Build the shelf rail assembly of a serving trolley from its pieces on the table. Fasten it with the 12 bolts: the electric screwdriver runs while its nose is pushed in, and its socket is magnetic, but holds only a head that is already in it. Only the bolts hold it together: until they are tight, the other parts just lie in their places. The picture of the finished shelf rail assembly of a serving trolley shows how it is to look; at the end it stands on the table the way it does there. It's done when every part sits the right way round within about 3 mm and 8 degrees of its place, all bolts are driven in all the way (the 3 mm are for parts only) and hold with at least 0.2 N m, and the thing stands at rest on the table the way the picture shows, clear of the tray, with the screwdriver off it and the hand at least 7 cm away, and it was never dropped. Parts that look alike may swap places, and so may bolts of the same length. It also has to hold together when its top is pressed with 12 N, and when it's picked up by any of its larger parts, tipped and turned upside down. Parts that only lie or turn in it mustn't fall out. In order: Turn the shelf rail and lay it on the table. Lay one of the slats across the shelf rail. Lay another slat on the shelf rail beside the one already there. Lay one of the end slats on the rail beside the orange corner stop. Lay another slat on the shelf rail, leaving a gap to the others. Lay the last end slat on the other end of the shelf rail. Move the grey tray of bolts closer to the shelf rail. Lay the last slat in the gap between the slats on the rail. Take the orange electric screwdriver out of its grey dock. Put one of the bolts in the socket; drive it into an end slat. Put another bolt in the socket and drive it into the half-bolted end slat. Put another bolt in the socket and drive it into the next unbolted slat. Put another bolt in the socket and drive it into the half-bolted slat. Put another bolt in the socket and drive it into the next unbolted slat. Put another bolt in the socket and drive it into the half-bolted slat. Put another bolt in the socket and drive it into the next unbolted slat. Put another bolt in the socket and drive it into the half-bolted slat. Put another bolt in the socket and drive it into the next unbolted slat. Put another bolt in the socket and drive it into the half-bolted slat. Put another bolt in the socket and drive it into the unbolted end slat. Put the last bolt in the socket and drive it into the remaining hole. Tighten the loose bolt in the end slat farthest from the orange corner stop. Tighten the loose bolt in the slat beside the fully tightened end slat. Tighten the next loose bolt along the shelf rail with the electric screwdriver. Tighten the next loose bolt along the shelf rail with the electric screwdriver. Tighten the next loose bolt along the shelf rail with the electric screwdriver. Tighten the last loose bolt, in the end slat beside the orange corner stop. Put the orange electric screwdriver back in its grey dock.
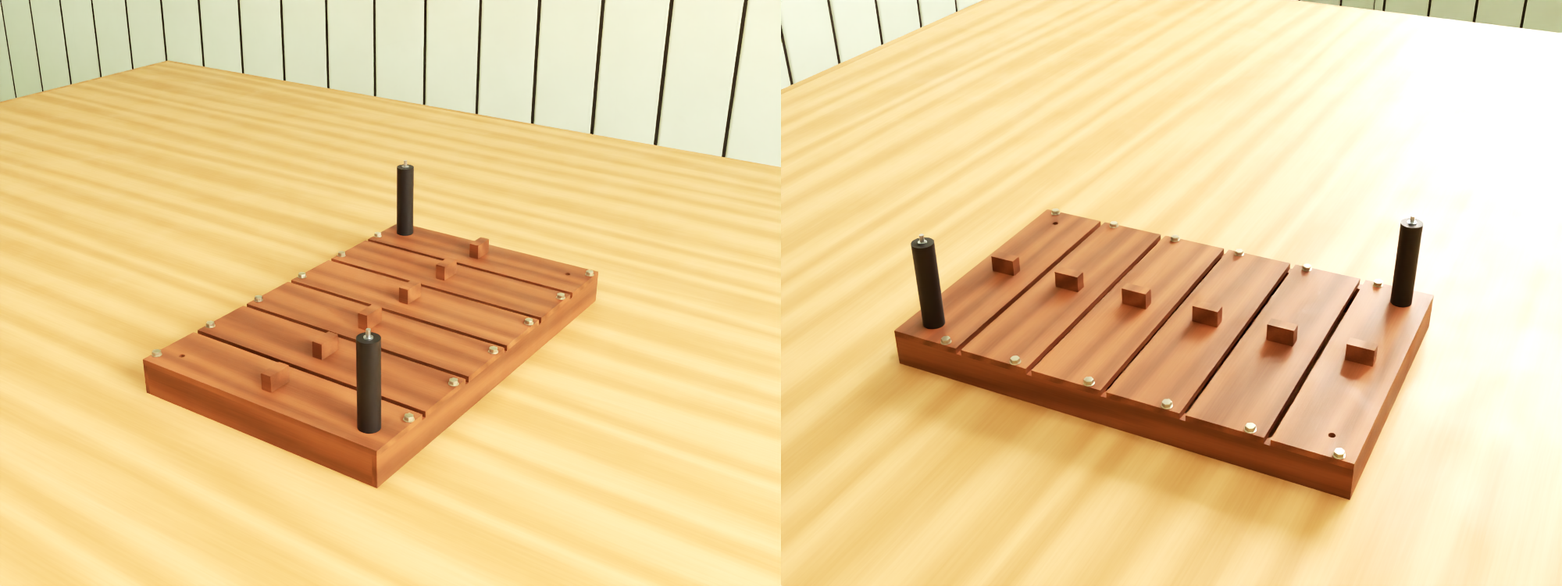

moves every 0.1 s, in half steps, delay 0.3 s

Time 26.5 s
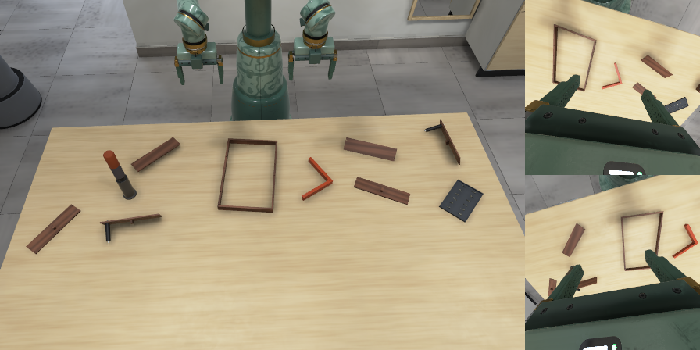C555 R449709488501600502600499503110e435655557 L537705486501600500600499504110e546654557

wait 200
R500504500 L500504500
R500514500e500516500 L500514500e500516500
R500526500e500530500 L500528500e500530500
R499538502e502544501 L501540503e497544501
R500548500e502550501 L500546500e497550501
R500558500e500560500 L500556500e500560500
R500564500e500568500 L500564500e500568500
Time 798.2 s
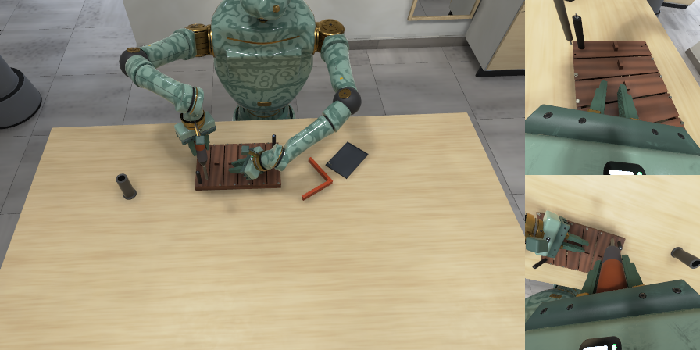C555 R449743443500600498414499449034e398697496 L470786461424560527532499595020e567729484

hold
hold
L499498502
hold
hold
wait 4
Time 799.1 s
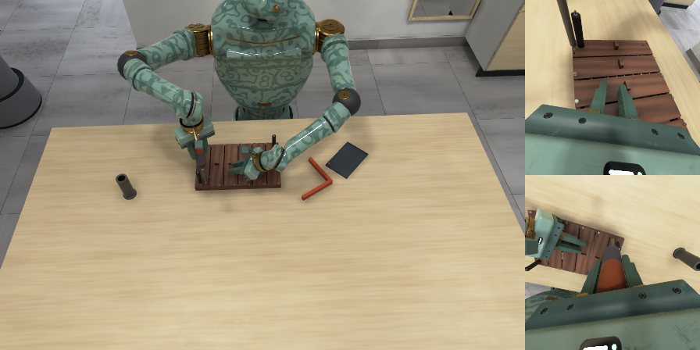C555 R448748444500600498414498449034e396700496 L469787462424560526532499595020e567729484

hold
R499498502
R497500501
R496504499
R496506499
R498506499
R499504502
R501502503
R502502501
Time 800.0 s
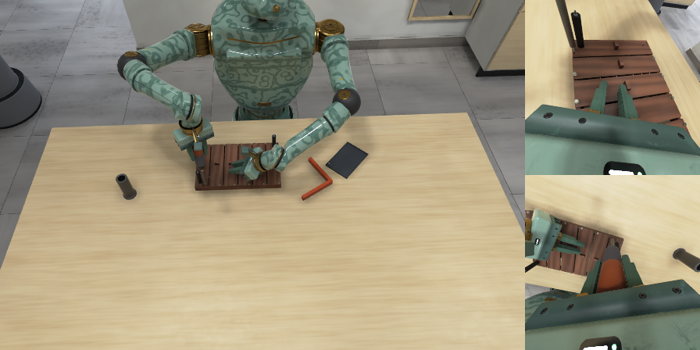C555 R447749443500600498414499449034e396701496 L469787462424560526532499595020e567729484

R502502501
R499502502
R499500502
R499498502
hold
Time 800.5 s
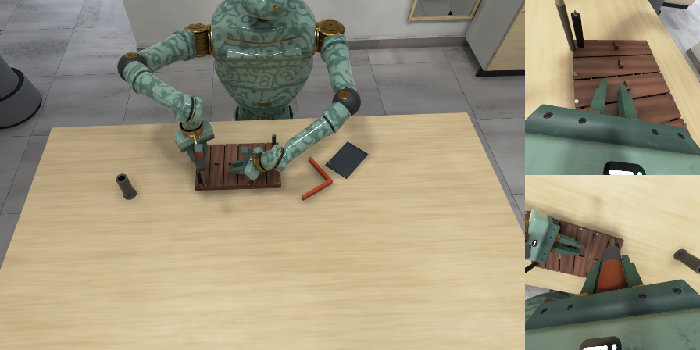C555 R447751443500600498414498449034e396702496 L469787462424560526532499595020e567729484

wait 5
R500498500
R501500498
R501502498
R501502498
R501500498
R501500498
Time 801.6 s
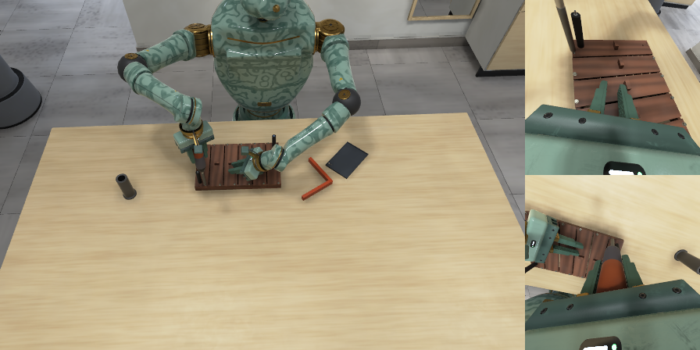C555 R447752443500600498414499449034e396702496 L469787462424560526532499595020e567729484

R503500499
R504500501
R502502505
R500502506
R496500505
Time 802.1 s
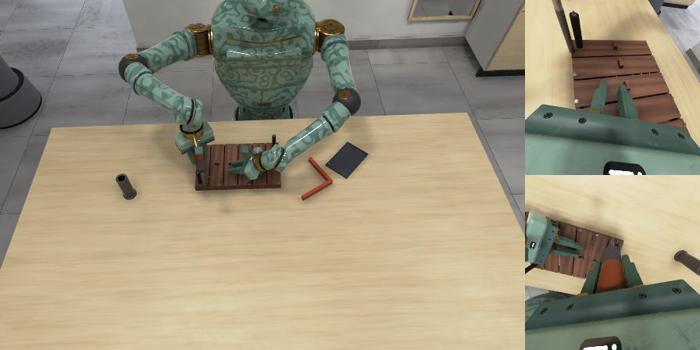C555 R448752442499600498414498449034e396702495 L469787462424560526532499595020e567729484

R494500504
R494502500
R496502499
R500500496
R502500494
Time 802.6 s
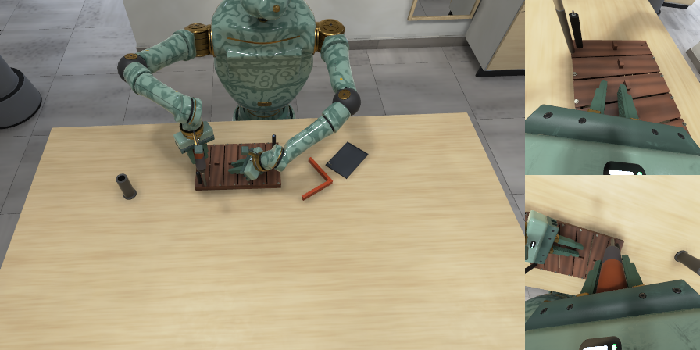C555 R447752443500600497414499449034e395703496 L469787462424560526532499595020e567729484

R506502496
R508502501
R503500503
R499500504
R497500503
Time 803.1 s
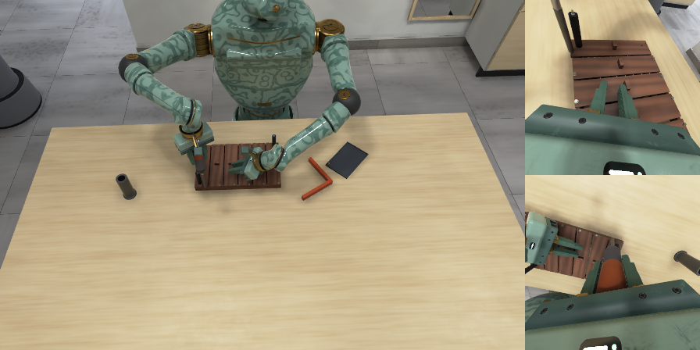C555 R447752442499600498414499449034e396703495 L469787462424560526532499595020e567729484

R499504504
R499508504
R499510504
hold
R500508504
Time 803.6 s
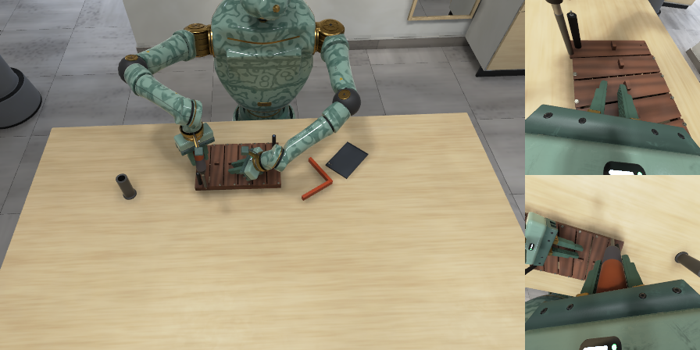C555 R447753442500600497414498449034e396703495 L469787462424560526532499595020e567729484

R500506504
hold
hold
hold
hold
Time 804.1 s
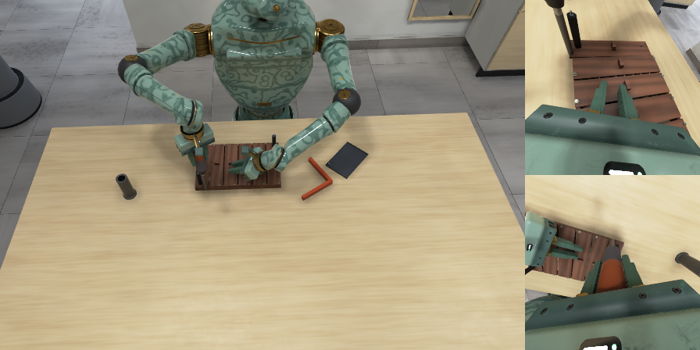C555 R447754442500600496414498449034e395704495 L469787462424560526532499595020e567729484

hold
hold
R499506504
hold
hold
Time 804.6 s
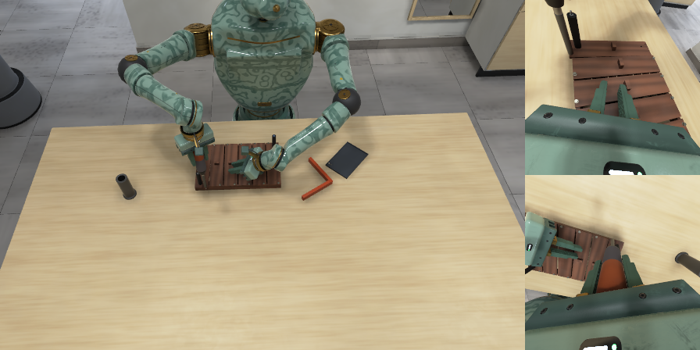C555 R447754442500600496414498449034e395704496 L469787462424560526532499595020e567729484

R499508504
hold
R499508504
hold
R499502502
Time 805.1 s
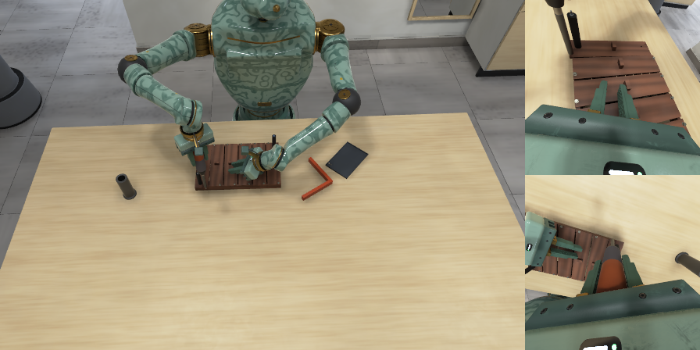C555 R447754442500600496414498449034e395704496 L469787462424560526532499595020e567729484

R499494502
R501494503
R501496503
hold
hold
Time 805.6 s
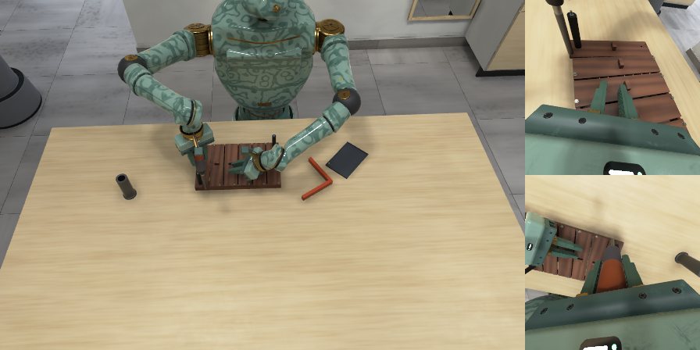C555 R447754442500600497414498449034e395704496 L469787462424560526532499595020e567729484

hold
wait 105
R500496504
R500494504
R500492504
R499490502
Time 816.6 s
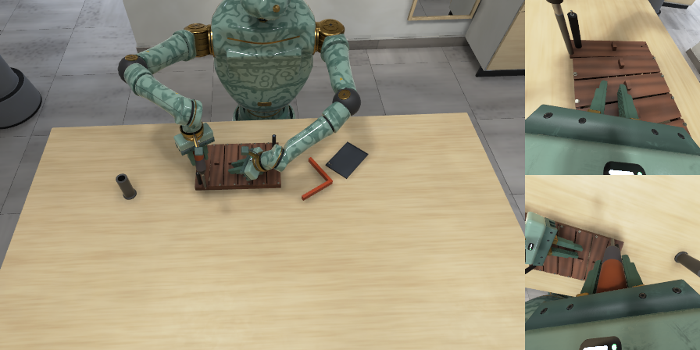C555 R447753442500600497414498449034e396703495 L469787462424560526532499595020e567729484

R499488502
hold
R500492504
hold
hold
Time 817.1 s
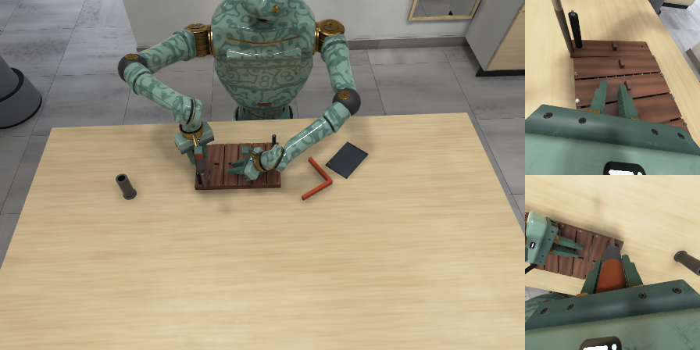C555 R447752442500600498414498449034e396703496 L469787462424560526532499595020e567729484

R500496504
hold
R500496504
hold
hold
hold
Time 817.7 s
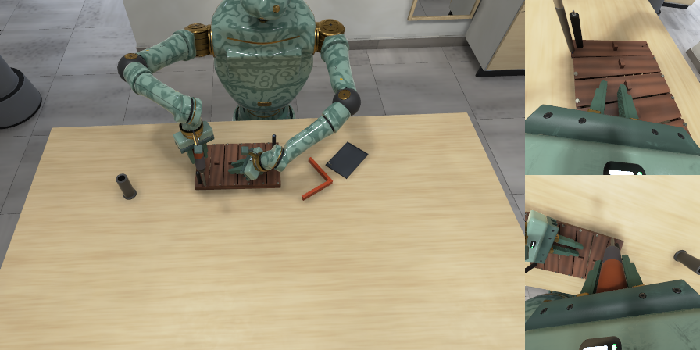C555 R447752443500600497414498449034e395702496 L469787462424560526532499595020e567729484

hold
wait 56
R500496504
R499496504
hold
R499496504
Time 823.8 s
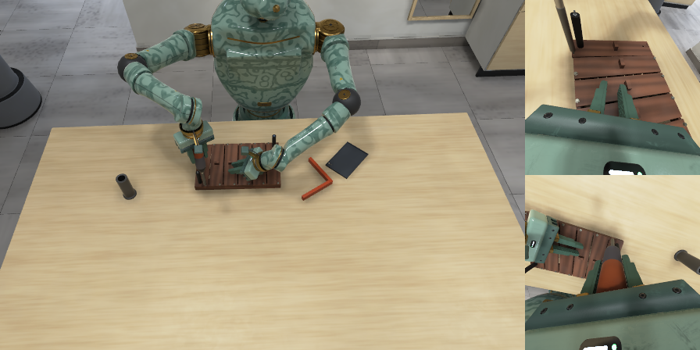C555 R447752443500600498414498449034e395702496 L469787462424560526532499595020e567729484

R499496504
hold
hold
hold
hold
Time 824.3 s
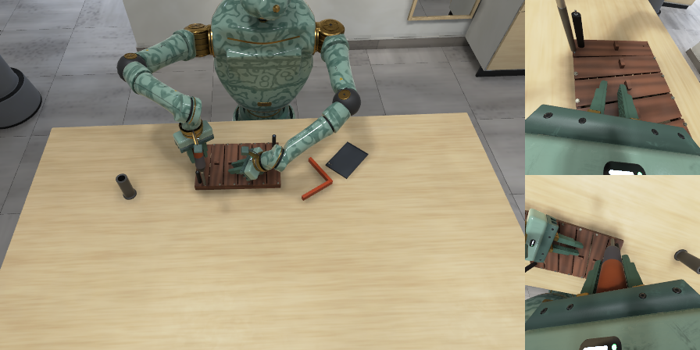C555 R447752443500600497414498449034e395702496 L469787462424560526532499595020e567729484

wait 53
R500498500
hold
R501502503
R501502503
R500500500
hold
hold
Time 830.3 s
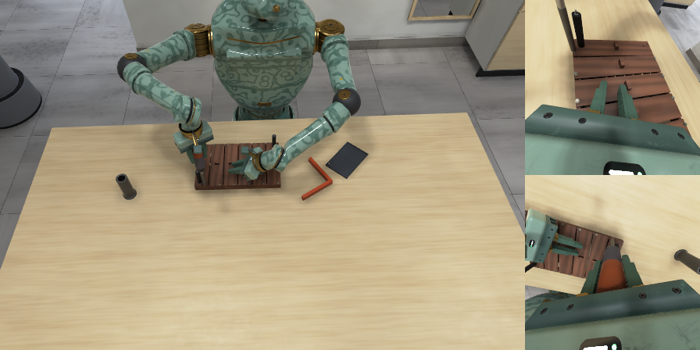C555 R447752443500600498414499449034e395703496 L469787462424560526532499595020e567729484

R504500501
R503500503
R500500504
R496498505
R495498502
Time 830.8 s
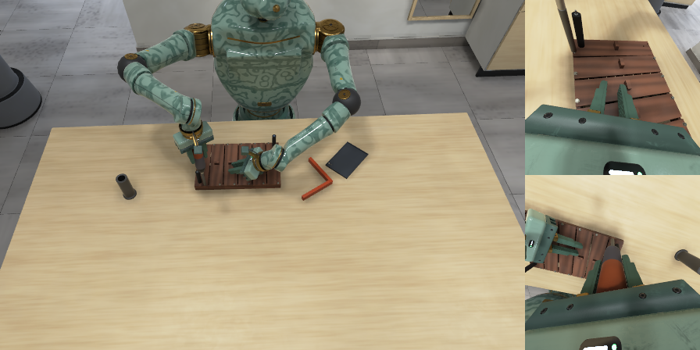C555 R447752443499600498414499449034e395703496 L469787462424560526532499595020e567729484

R494498500
R494498498
R497498497
R503500497
R507500498
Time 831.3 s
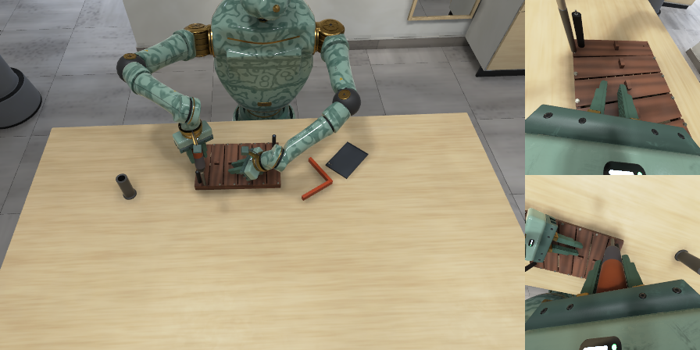C555 R446752444500600498414499449034e394703496 L469787462424560526532499595020e567729484

R506500500
R501500503
R498500506
R497504503
R499510502
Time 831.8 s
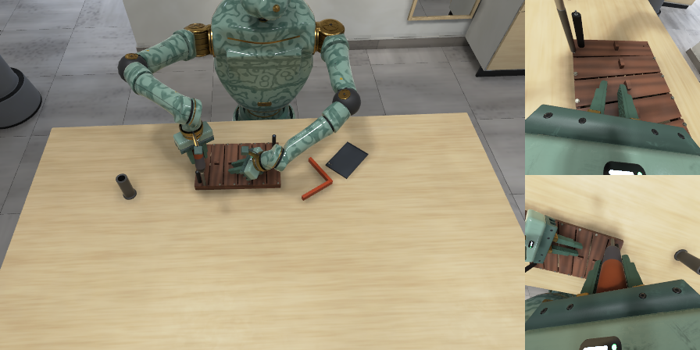C555 R447752443499600498414498449034e396702496 L469787462424560526532499595020e567729484

R500512500
R500512500
R499512502
hold
hold
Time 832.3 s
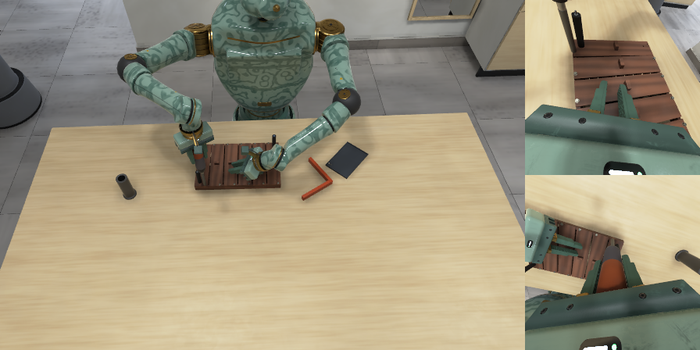C555 R447753444500600497414498449034e395703496 L469787462424560526532499595020e567729484

hold
R498512499
hold
hold
hold
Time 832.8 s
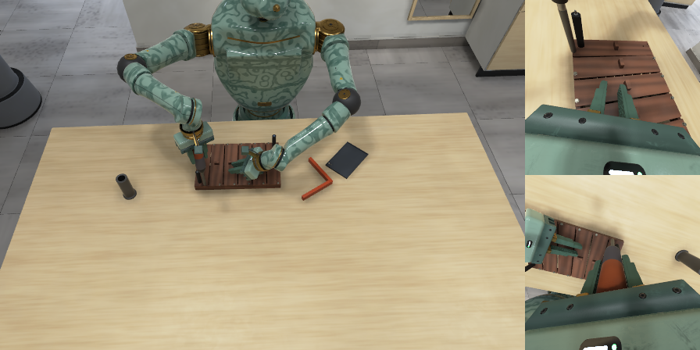C555 R447753444500600497414498449034e395703496 L469787462424560526532499595020e567729484

R498512499
hold
hold
R500512500
hold
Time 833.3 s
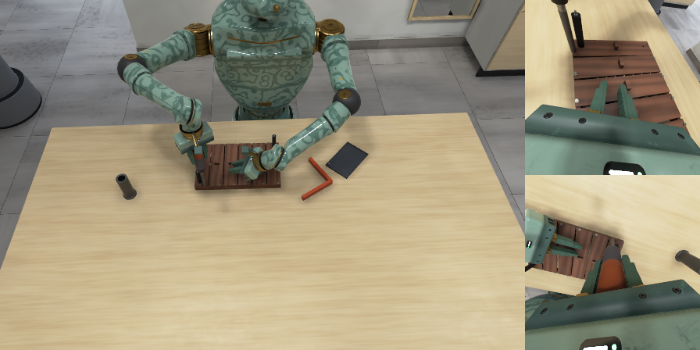C555 R447754444500600497414498449034e395704496 L469786462424560526532499595020e567729484

hold
hold
R497510501
R497504501
R498498499
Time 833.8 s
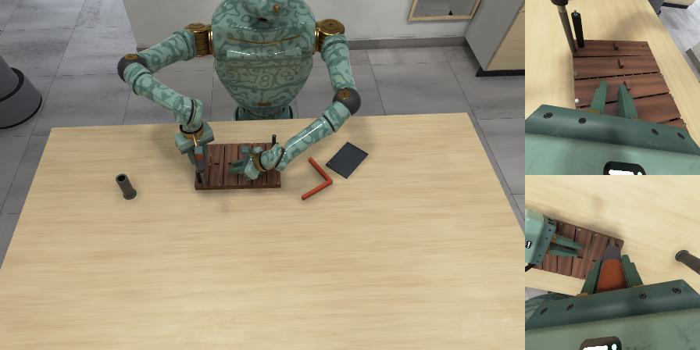C555 R447754444500600497414498449034e395704496 L469786462424560526532499595020e567729484

R500496500
R500496500
hold
hold
hold
